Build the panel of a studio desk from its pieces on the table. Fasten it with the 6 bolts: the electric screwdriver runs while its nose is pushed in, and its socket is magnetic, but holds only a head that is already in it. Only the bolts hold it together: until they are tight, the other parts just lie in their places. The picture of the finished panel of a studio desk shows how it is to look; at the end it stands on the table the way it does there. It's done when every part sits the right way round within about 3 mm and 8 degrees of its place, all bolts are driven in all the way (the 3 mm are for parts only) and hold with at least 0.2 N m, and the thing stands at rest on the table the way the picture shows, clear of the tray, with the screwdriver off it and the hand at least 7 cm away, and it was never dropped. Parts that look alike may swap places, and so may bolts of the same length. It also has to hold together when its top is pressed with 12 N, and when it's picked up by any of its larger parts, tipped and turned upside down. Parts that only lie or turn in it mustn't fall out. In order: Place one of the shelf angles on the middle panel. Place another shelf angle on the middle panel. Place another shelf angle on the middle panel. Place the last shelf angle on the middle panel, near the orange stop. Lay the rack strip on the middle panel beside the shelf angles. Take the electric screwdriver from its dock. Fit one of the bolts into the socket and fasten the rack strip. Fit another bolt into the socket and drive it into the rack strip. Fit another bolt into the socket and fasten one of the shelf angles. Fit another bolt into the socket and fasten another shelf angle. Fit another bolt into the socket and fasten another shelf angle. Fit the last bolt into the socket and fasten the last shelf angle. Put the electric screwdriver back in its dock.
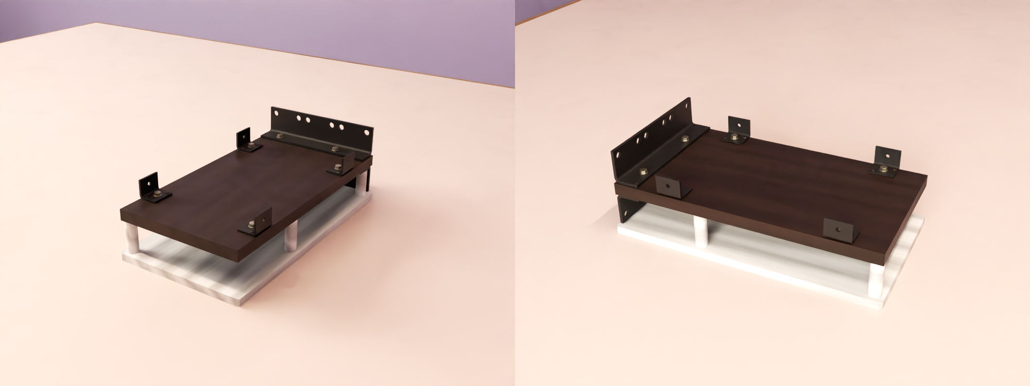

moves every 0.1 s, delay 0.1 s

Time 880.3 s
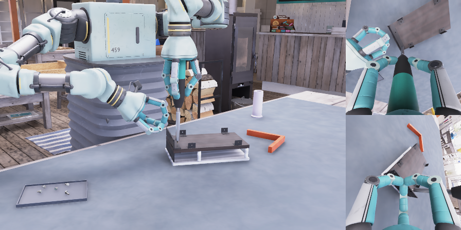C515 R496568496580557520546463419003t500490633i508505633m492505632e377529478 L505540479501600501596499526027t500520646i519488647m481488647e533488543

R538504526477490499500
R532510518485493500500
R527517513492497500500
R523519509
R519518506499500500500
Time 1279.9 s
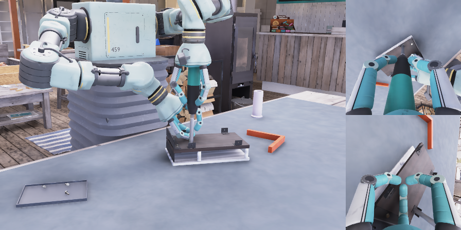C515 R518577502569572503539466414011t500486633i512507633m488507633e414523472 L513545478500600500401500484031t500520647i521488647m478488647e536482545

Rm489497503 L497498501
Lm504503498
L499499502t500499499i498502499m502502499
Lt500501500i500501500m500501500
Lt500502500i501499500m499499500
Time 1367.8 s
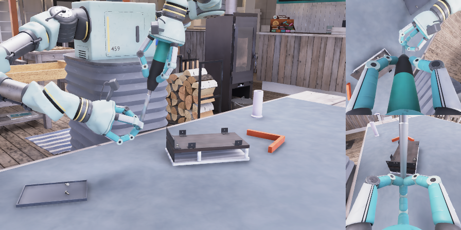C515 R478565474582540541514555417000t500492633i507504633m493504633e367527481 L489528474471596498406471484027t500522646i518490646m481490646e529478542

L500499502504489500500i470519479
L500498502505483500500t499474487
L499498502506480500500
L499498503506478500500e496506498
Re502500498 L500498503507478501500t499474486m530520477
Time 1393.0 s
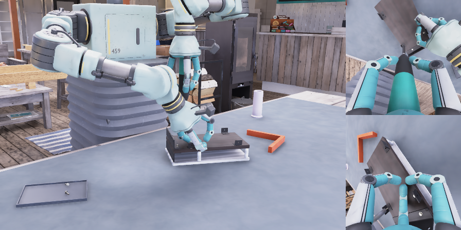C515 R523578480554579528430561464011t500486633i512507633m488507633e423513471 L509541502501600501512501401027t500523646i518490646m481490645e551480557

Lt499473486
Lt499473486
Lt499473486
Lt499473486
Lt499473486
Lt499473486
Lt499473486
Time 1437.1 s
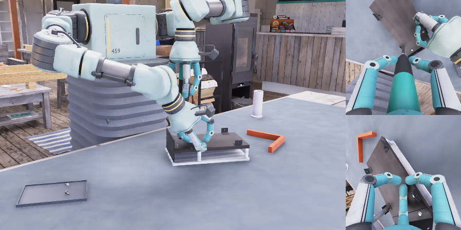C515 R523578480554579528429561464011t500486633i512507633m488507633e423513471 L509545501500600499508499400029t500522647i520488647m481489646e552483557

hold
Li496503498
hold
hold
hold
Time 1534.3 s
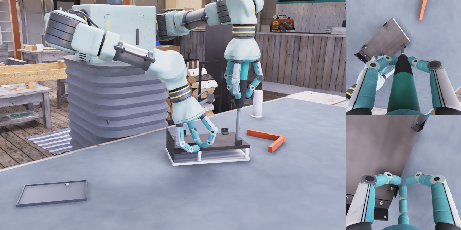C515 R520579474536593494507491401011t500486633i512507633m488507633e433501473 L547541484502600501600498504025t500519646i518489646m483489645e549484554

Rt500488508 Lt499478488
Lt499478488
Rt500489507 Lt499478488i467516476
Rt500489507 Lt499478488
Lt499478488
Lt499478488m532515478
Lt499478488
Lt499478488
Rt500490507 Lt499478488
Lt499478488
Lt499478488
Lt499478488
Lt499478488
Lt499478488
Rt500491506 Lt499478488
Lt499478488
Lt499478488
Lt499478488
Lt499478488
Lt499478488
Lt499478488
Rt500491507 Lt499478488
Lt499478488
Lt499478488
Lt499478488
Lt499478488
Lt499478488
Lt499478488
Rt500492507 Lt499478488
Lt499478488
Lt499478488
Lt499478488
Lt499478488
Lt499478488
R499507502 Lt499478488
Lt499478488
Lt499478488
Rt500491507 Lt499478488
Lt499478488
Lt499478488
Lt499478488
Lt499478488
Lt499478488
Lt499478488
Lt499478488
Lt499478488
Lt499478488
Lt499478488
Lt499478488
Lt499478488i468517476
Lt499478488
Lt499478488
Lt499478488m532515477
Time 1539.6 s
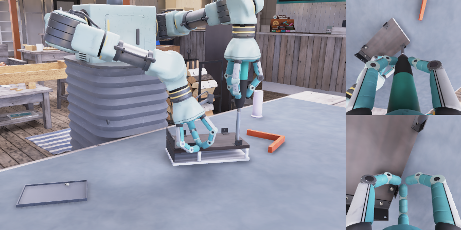C515 R520579474536593494507491401011t500486632i512507633m488507633e433501473 L547541484502600501600498504025t500519646i518489646m482489645e549483554

Lt499478488i468516476
Lt499478488
Lt499478488
Lt499478488
Lt499478488
Lt499478488
Lt499478488
Lt499478488
Lt499478488
Lt499478488
Lt499478488
Lt499478488
Lt499478488
Lt499478488
Lt499478488
Lt499478488
Lt499478488
Lt499478488
Lt499478488
Lt499478488
Lt499478488
Lt499478488
Lt499478488
Lt499478488
Lt499478488
Lt499478488
Lt499478488
Lt499478488
Lt499478488
Lt499478489m532515478
Lt499478489
Lt499478488
Lt499478488
Lt499478488
Lt499478488
Lt499478488
Lt499478488
Rt500490508 Lt499478488
Lt499478488
Lt499478488
Lt499478488
Lt499478488
Rt500491507 Lt499478488
Lt499478488
Lt499478488
Lt499478488
Lt499478488
Lt499478488
Lt499478488
Lt499478488
Lt499478488
Lt499478488
Lt499478488
Lt499478488
Lt499478488
Lt499478488
Lt499478488
Lt499478488
Lt499478488
Lt499478488
Rt500491506 Lt499478488
Lt499478489
Lt499478489
Lt499478488
Rt500492507 Lt499478488
Lt499478488
Lt499478489
Lt499478489
Lt499478489
Lt499478488
Lt499478488
Lt499478488
Lt499478488
Lt499478488
Lt499478488
Lt499478488
Lt499478488
Lt499478488
Lt499478488
Lt499478488
Lt499478488
Lt499478488
Lt499478488
Lt499478488
Lt499478488i468516477
Lt499478488
Lt499478488
Lt499478488
Lt499478488
Lt499478488
Lt499478488
Lt499478488
Lt499478488
Lt499478488
Lt499478488
Lt499478488
Lt499478488
Lt499478488
Lt499478488
Lt499478488
Lt499478488
Lt499478488
Lt499478488
Lt499478488
Lt499478488
Lt499478488
Rt500492508 Lt499478488
Lt499478488
Lt499478488
Rt500491507 Lt499478488
Lt499478488
Lt499478488
Lt499478488
Lt499478488
Lt499478488
Lt499478488
Lt499478488
Lt499478488
Rt500490506 Lt499478488
Lt499478488
Lt499478488
Lt499478488
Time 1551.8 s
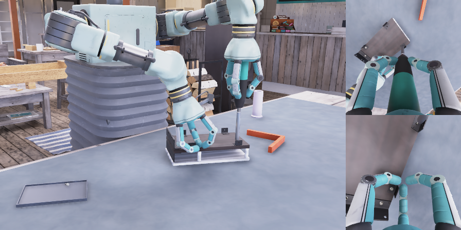C515 R520579474536593494507491401012t500486632i512507633m488507633e433501473 L547541484502600501600498504025t500519646i518488646m482489645e549484554

Lt499478488
Lt499478488
Lt499478488
Lt499478488
Rt500492507 Lt499478488
Lt499478488
Lt499478488
Lt499478488
Lt499478488
Lt499478488
Lt499478488
Lt499478488
Lt499478488
Lt499478488
Lt499478488
Lt499478488
Lt499478488
Lt499478488
Lt499478488
Lt499478488
Lt499478488
Lt499478488
Lt499478488
Lt499478488
Lt499478488
Lt499478488
Lt499478488
Lt499478488
Lt499478488
Lt499478488
Lt499478488
Lt499478488
Lt499478488
Lt499478488
Lt499478488
Lt499478488
Lt499478488
Lt499478488
Lt499478488
Lt499478488
Lt499478488
Lt499478488
Lt499478488
Lt499478488
Lt499478488
Lt499478488
Lt499478488
Lt499478488
Lt499478488
Lt499478488
Lt499478488
Lt499478488
Lt499478488
Lt499478488
Lt499478488
Lt499478488
Lt499478488
Lt499478488
Lt499478488
Lt499478488
Lt498478488
Lt498478488
Lt498478488
Lt498478488
Lt498478488
Lt498478488
Lt498478488
Lt498478488
Lt498478488
Lt498478488
Lt498478488
Lt498478488
Lt498478488m532514478
Lt498478488
Lt498478488
Lt498478488
Lt498478488
Lt498478488
Lt498478488
Lt498478488
Lt498478488
Rt500492508 Lt498478488
Lt498478488
Lt498478488
Lt498478488
Rt500491507 Lt498478488
Lt498478488
Lt498478488
Lt498478488
Lt498478488
Lt498478488
Rt500491506 Lt498478488
Lt498478488
Lt498478488
Rt500491506 Lt498478488
Lt498478488m532515479
Lt498478488
Lt498478488m532515478
Lt498478488
Lt498478488
Lt498478488
Rt500491507 Lt498478488
Lt498478488
Lt498478488
Lt498478488
Lt498478488
Lt498478488i468515477
Lt498478488
Lt498478488
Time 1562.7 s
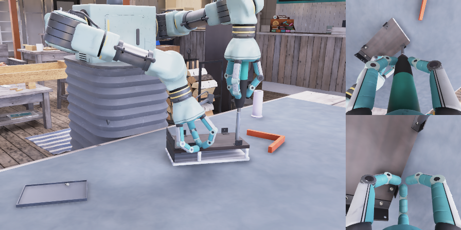C515 R520579474536593494507491401011t500486632i512507633m488507633e433501473 L547541484502600501600498504025t500519646i518488646m482489646e549483554

Lt498478488
Lt498478488i468516477
Lt498478488
Lt498478488
Lt498478488
Rt500492507 Lt498478488
Lt498478488
Lt498478488
Lt498478488
Lt498478488
Lt498478488
Lt498478488
Lt498478488
Rt500491507 Lt498478488
Lt498478488
Lt498478488
Lt498478488
Lt498478488
Lt498478488
Lt498479488
Lt498479488
Lt498479488
Lt498479488
Lt498479488
Lt498479488
Lt498479488
Lt498479488
Lt498479488
Lt498479488
Lt498479488
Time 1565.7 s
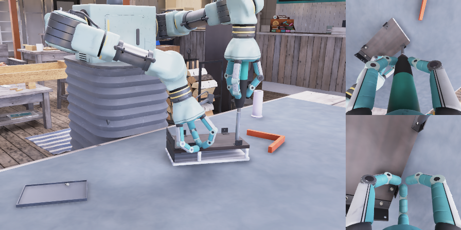C515 R520579474536593494507491401011t500486632i512507633m488507633e433501473 L547541484502600501600498504025t500519646i518488646m482489646e549483554

Lt498479488
Lt498479488
Lt498479488
Lt498479488
Lt498479488
Lt498479488
Lt498479489
Lt498479489
Lt498479489
Lt498479489
Lt498479489
Lt498479489
Lt498479489
Lt498479489
Lt498479489
Lt498479489
Lt498479489
Lt498479489
Lt498479489
Lt498479489
Lt498479489
Lt498479489
Lt498479489
Lt498479489
Lt498479489
Lt498479489
Lt498479489
Lt498479489
Lt498479489
Lt498479489
Lt498479489
Lt498479489
Lt498479489
Rt500490507 Lt498479489
Lt498479489
Lt498479489
Lt498479489
Rt500491507 Lt498479489
Lt498479489
Lt498479489
Lt498479489
Lt498479489
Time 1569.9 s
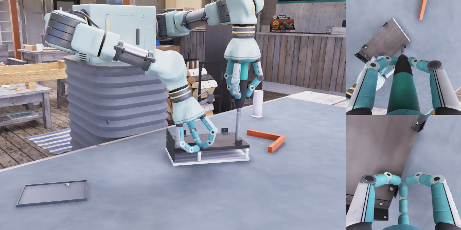C515 R520579474536593494507491401011t500486632i512507633m488507633e433501473 L547541484502600501600498504025t500519646i518488646m482489646e549483554

Lt498479489
Lt498479489
Lt498479489
Lt498479489i469516478
Lt498479489
Lt498479488m533515477
Lt498479489
Lt498479489
Rt500492507 Lt498479489
Lt498479488
Lt498479488
Lt498479489
Lt498479489
Lt498479489
Lt498479489
Lt498479489
Lt498479489
Lt498479489
Lt498479489
Lt498479489
Lt498479489
Lt498479489
Lt498479489
Lt498479489
Lt498479489
Lt498479489
Lt498479489
Rt500491507 Lt498479489
Lt498479489
Lt498479489
Lt498479489
Lt498479489
Lt498479489
Lt498479489
Lt498479489
Lt498479489
Lt498479489
Lt498479489
Lt498479489
Lt498479489
Lt498479489
Lt498479489
Lt498479489
Lt498479489
Lt498479489
Lt498479489
Lt498479489
Lt498479489
Lt498479489
Lt498479489
Lt498479489
Lt498479489
Lt498479489
Lt498479489
Lt498479489
Lt498479489
Lt498479489
Lt498479489
Lt498479489
Lt498479489
Lt498479489
Lt498479489
Lt498479489
Lt498479489
Lt498479489
Lt498479489
Lt498479489
Lt498479489
Lt498479489
Lt498479489
Lt498480489
Lt498480489
Lt498479489
Lt498479489
Lt498480489
Lt498480489
Lt498480489
Lt498479489
Lt498479489m533516476
Lt498480489
Lt498480490m533516477
Lt498480490
Lt498479489
Lt498479489m533516476
Lt498479489
Lt498479489
Lt498479489
Lt498479489
Lt498479489
Lt498479489
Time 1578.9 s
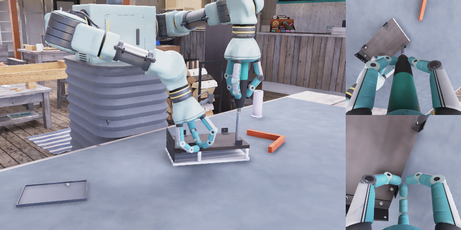C515 R520579474536593494507491401011t500486632i512507633m488507633e433501473 L547541484502600501600498504025t500519646i518488646m482489646e549483554

Lt498479489
Lt498479489
Lt498479489
Lt498479489
Lt498479489
Lt498479489
Lt498479489
Lt498479489
Lt498479489
Lt498479489
Lt498479489
Lt498479489
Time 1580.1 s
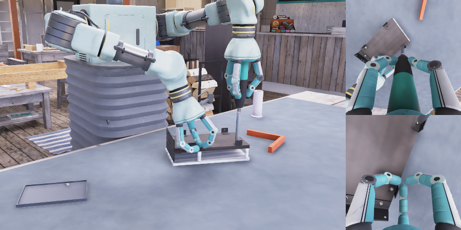C515 R520579474536593494507491401011t500486632i512507633m488507633e433501473 L547541484502600501600498504025t500519646i518488646m482489646e549483554

Rt500490506 Lt498479489
Lt498479489
Lt498479489
Lt498479489
Rt500491507 Lt498479489
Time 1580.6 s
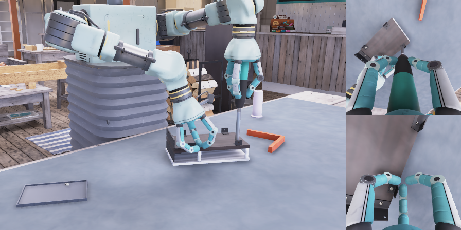C515 R520579474536593494507491401012t500485632i512507633m488507633e433501473 L547541484502600501600498504025t500519646i518488646m482489646e549483554

Rt500492507 Lt498479489
Lt498479489
Lt498479489
Lt498480489
Lt498480489
Lt498479489
Lt498479489
Lt498479489
Lt498480489
Rt500492507 Lt498480489
Lt498479489
Lt498479489
Lt498479489
Rt500492508 Lt498480489
Lt498480489
Lt498480489
Lt498479489
Lt498479489
Lt498480489
Lt498480489
Rt500491507 Lt498480489
Lt498480489
Lt498480489
Lt498480489
Lt498480489
Lt498480489
Lt498480489
Lt498480489
Rt500491506 Lt498480489
Lt498480489
Lt498480489
Lt498480489
Lt498480489
Lt498480489
Lt498480489
Lt498480489
Lt498480489
Lt498480489
Lt498480489
Lt498480489
Lt498480489
Lt498480489
Lt498480489
Lt498480489
Lt498480489
Lt498480489
Lt498480489
Lt498480489
Lt498480489
Lt498480489
Lt498480489
Lt498480489
Lt498480489
Lt498480489
Lt498480489
Lt498480489
Lt498480489
Lt498480489
Lt498480489
Lt498480489
Lt498480489
Lt498480489
Lt498480489
Lt498480490i468515478
Lt498480490
Lt498480490
Lt498480490
Lt498480490
Lt498480490
Lt498480490
Lt498480490
Lt498480490
Lt498480490i469515478
Lt498480490
Lt498480489
Lt498480489
Lt498480489
Lt498480490
Rt500492507 Lt498480490
Lt498480490
Lt498480490
Lt498480489
Lt498480489
Lt498480489
Lt498480490
Lt498480490
Lt498480490
Lt498480490
Lt498480489
Rt500491507 Lt498480489
Lt498480489
Lt498480489
Lt498480490
Lt498480490
Lt498480490
Lt498480490
Lt498480489
Lt498480489
Lt498480489
Lt498480490
Lt498480490
Lt498480490
Lt498480489
Lt498480489
Lt498480489
Lt498480490
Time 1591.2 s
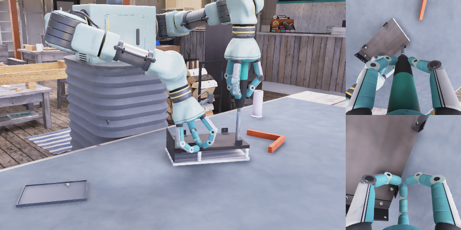C515 R520579474536593494507491401011t500486632i512507633m488507633e433501473 L547541484502600501600498504025t500519646i518488646m482489646e549483554

Lt498480490
Lt498480490
Lt498480489
Lt498480489
Lt498480490
Lt498480490
Lt498480490
Lt498480489
Lt498480489
Lt498480490
Lt498480490
Lt498480490
Lt498480489
Lt498480489
Lt498480490
Lt498480490
L500499502t498480490
L501499502t498480489
L501500502t498480489m533515476
L501500502t498480490
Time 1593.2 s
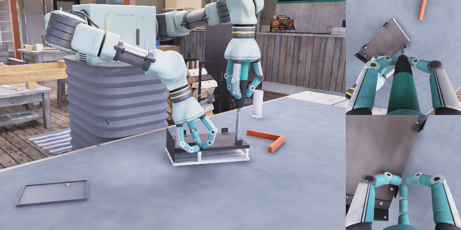C515 R520579474536593494507491401011t500486632i512507633m488507633e433501473 L547541484502600501600498504025t500519646i518488646m482489646e549484554

L500501502t498480490
Lt498480490
L499500501t498480489
Rt500490507 L500500501t498480489
Lt498480490
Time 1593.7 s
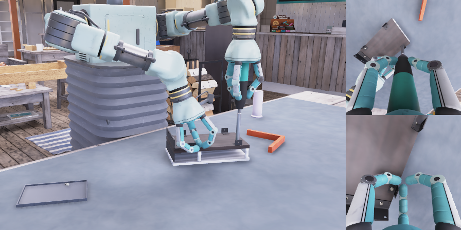C515 R520579474536593494507491401011t500486632i512507633m488507633e433501473 L548542484502600501600498504025t500519646i518488646m482489645e549484554

Lt498480490
Lt498480490
Rt500491507 Lt498480490
Lt498480489
Lt498480489
Lt498480489
Lt498480490
Lt498480490
L499499501t499487494i478511488m523511487
L499500501t500497499i494503498m506503498
Lt500501500i501500500m499500500
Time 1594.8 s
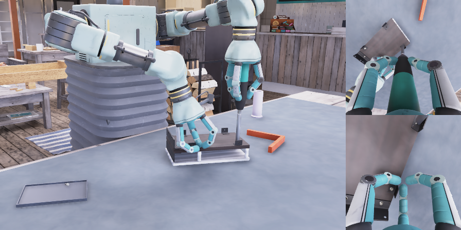C515 R520579474536593494507491401011t500486632i512507633m488507633e433501473 L548543484502600501600498505025t500520646i518488646m482489646e549484554

Lt500501500i501499500m499499500
hold
L500495502
L500493502t500499499
L500491502500500501500i498501499
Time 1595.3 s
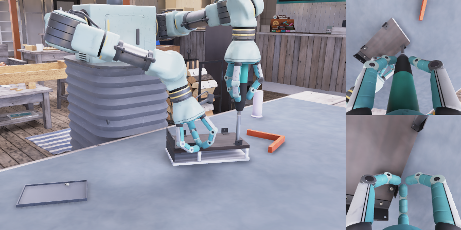C515 R520579474536593494507491401011t500486632i512507633m488507633e433501473 L547543484502600501600498504030t500522647i520487647m480488646e549484554

L500491501m502501499
Rt500492507 Lm503501498
Lt500498499i497502498m503502498
Li496502498m504502498
Lt500495498i492506497m507504498
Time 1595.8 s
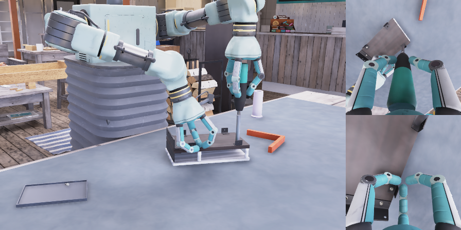C515 R520579474536593494507491401011t500486632i512507633m488507633e433501473 L547540484501600501600499504031t500522646i521487647m479488646e549483554

Lt500486494i482511491m517510492
Lt500478489i473516483m526515484
Lt500477488i471516482m527516483
Li472516482m527515483
hold
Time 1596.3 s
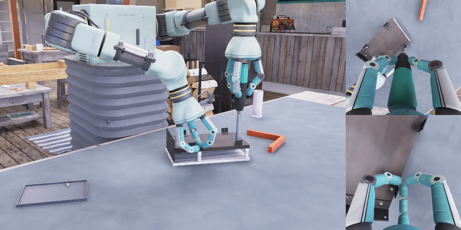C515 R520579474536593494507491401011t500486632i512507633m488507633e433501473 L547540484501600501600499504028t500520646i519488646m480489646e549483554

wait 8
L499499501
L499500501
L499501501m528514483
Rt500491506 L500502502
L500503502t500479489
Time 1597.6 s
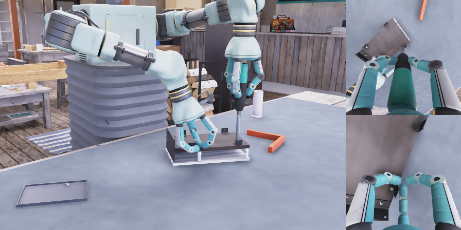C515 R520579474536593494507491401011t500486632i512507633m488507633e433501473 L547540484501600501600499505027t500520645i519488646m481489646e549483554

L500503502500501500500
hold
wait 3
Lm528515482
Rt500492507 L500503502500501500500
hold
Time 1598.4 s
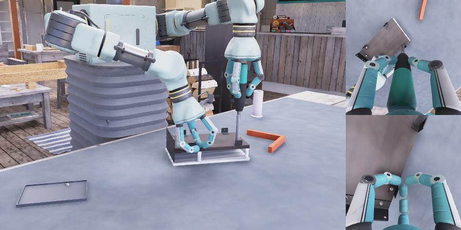C515 R520579474536593494507491401011t500486632i512507633m488507633e433501473 L547541484501600501600499504027t500520645i519488646m481489646e549483554

hold
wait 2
Li472515483
L500503501
hold
L500503501500501501500
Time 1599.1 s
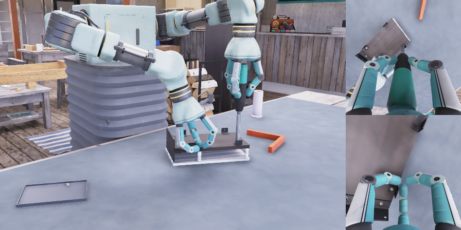C515 R520579474536593494507491401011t500486632i512507633m488507633e433501473 L547541484501600500600499503027t500520645i519488646m481489645e549483554

hold
hold
hold
hold
L500503502501501500500
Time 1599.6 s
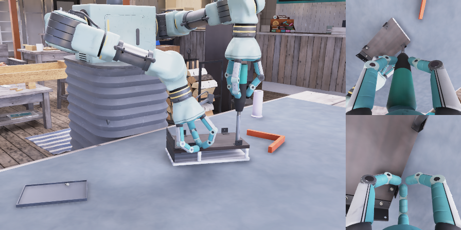C515 R520579474536593494507491401011t500486632i512507633m488507633e433501473 L547541484500600500600500502027t500520645i519488646m481489645e550484555

hold
hold
L500503501
hold
hold
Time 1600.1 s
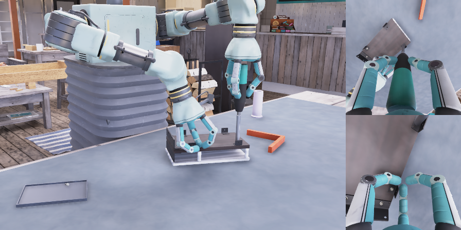C515 R520579474536593494507491401011t500486632i512507633m488507633e433501473 L547541484500600501600500501027t500520645i519488646m481489645e549484554

L499503501500501500500
Rt500491507
hold
L500503502
hold
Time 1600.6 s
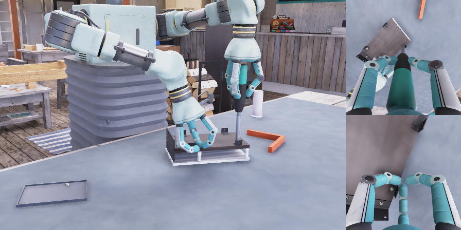C515 R520579474536593494507491401011t500486632i512507633m488507633e433501473 L547541484500600501600500500027t500520645i519488646m481489645e549484554

hold
L500503501500501500500
hold
hold
hold
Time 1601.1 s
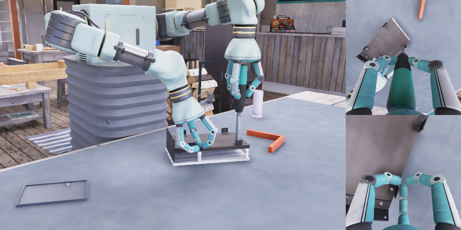C515 R520579474536593494507491401011t500486632i512507633m488507633e433501473 L547542484501600500600499500027t500520645i519488646m481489645e549484554

hold
hold
hold
L500503502500501500500
Lm528514482
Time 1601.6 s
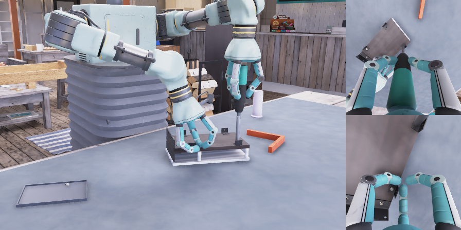C515 R520579474536593494507491401011t500486632i512507633m488507633e433501473 L547542484501600500600499500027t500520645i519488646m481489645e549484554

hold
hold
L500503501
hold
L500503501501501500500
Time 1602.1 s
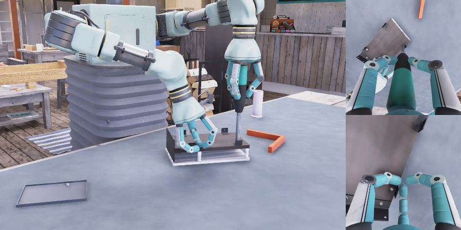C515 R520579474536593494507491401011t500486632i512507633m488507633e433501473 L547542484501600500600499499027t500520645i519488646m481489645e550484555

Lm529514482
hold
L500503502500501500500t500482491i480518486m531508483
R500499501500500500500 L500499501500500500500i487526487m535501483
Li487527486
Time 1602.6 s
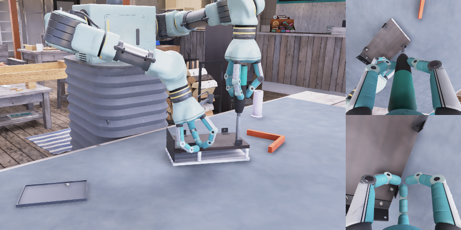C515 R520579474536593494507491401012t500486632i512507633m488507633e433501473 L547542484501600501600499498025t500518644i509481644m477497645e549484554

R500500501 Lt499482491i489532486m536498482
Rt500494504 Lt499481490i480528483m530503483
Rt500495503 Lt499481490i473522482m523507486
Rt500496503 L500501502t499481490i467516481m516509488
Rt500497502 Li465514481m514511489
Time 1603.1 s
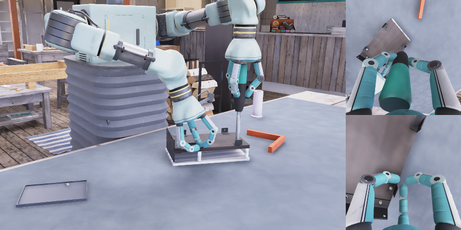C515 R520579474536593494507491401013t500483635i512507633m488507633e433500473 L547542484500600501600500499024t500518645i527492647m492488643e549484554

Li465514481
Rt500498502
R500504502t500498501 L500500501t500486493i472514486m511507493
R500509502t500499501 L500499499t500491496i479511490m506504496
R499512502t500499501 L500499498t500494498i483510493m503502499
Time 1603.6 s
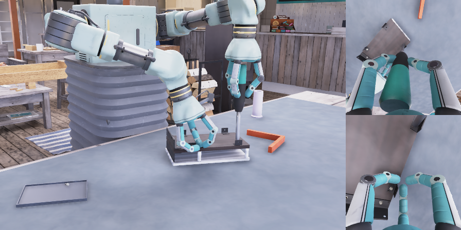C515 R520579474536593494507491401013t500484634i512507633m488507633e433500473 L547542484500600501600500499024t500518645i524488647m489489643e549484554

R499511501 L500499498t500496498i486509494m502500499
Lt500497499i492505498m502500500
Lt500499499i500501500m501500499
Lt500500499i501499500m500499499
Lt500502499i502499499m499499499
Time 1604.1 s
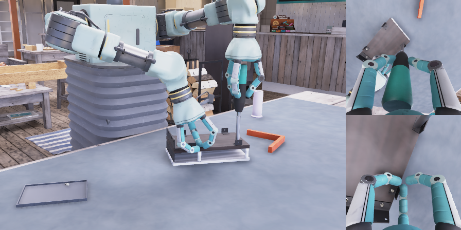C515 R521580475536593495507491401011t500487630i512507633m488507633e433501473 L547541483501600501600499498027t500520646i523487647m486489645e548484553

Rt500496506 Lt500503500i503499500m498498500
Li502499500
hold
Lt500503501i499501500m496499502
Rt500495506 Li498501500m495499502
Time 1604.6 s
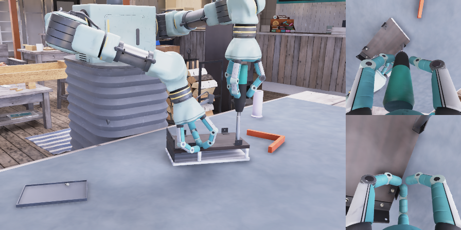C515 R521580475536593495507492401011t500487630i512507633m488507633e433501473 L547541483501600501600499499033t500523645i526485647m484487644e548484553

L499499503t500503501
Rt500495507 L499500504i497501500m497500501
L499501505m498500501
L499504504m498500501
Rt500494507 L499507503
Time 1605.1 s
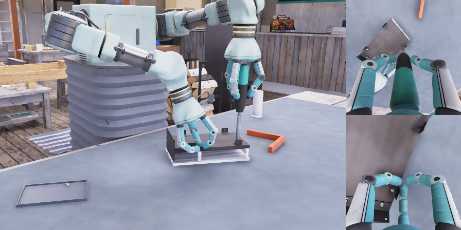C515 R521580475536593495507492401011t500487631i512507633m488507633e433501473 L547541484501600501600499499036t500526647i524486647m479487646e549484554

L499508501t500502500i501499500m497499500
L500507500
L500506500
Lm499500500
Rt500493507 L500502500
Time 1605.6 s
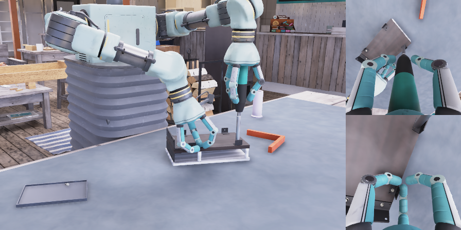C515 R521580475536593495507492401011t500487631i512507633m488507633e433501473 L547544485501600501600499499040t500528647i524486647m476486647e550486555

hold
Rt500493507 Lt500495500i495503500m504503500
hold
Lt500495500i495503500m505503500
Lt500500499i495503500m505502500
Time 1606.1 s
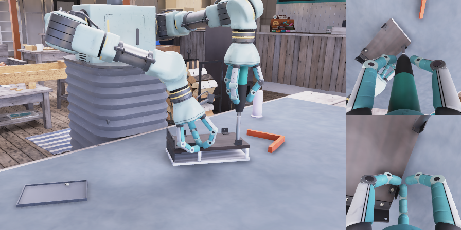C515 R521580475536593495507492401011t500487631i512507633m488507633e433501473 L547545484501600501600499499034t500525647i521488647m478488647e550486554

Lt500499499i498501499m502501499
Lt500495499i495503498m505503498
Rt500493508 Lt500495499
hold
Li496503498
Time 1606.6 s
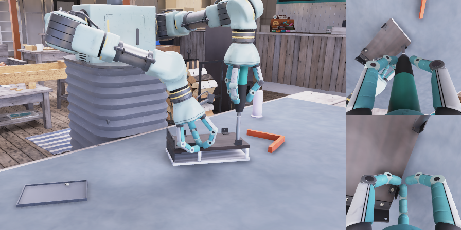C515 R521580475536593495507492401011t500486631i512507633m488507633e433501473 L547545484501600501600499499030t500524647i519489647m480488647e550486554

hold
hold
hold
hold
hold
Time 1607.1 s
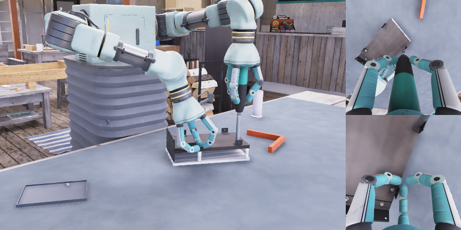C515 R520579475536593495507492401011t500487632i512507633m488507633e433501473 L547545484501600501600499499030t500524647i519489647m480488647e550486554

hold
hold
hold
Rt500492507
hold
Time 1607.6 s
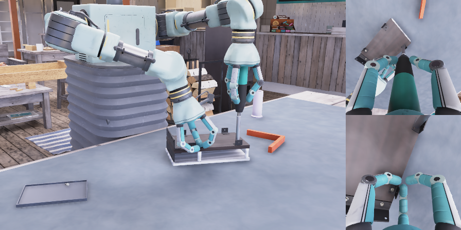C515 R520579475536593495507492401011t500486632i512507633m488507633e433501473 L547545484501600501600499499030t500524647i519489647m480488647e550486554

Lm504503498
hold
hold
Rt500493506
hold
